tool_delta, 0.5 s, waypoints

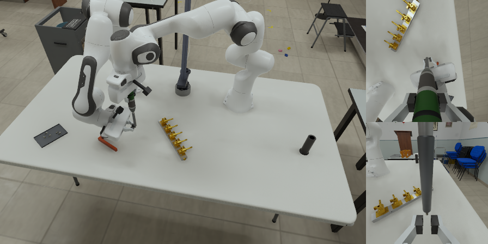R -228 920 853, 96 20 -18, -19 1 -98, 12. L -212 725 850, 0 100 0, -48 0 -88, 31. Camera 1075, 1 72 70, 100 -2 0

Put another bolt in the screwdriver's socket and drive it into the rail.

R471502408501481483503 L516486506500500500469
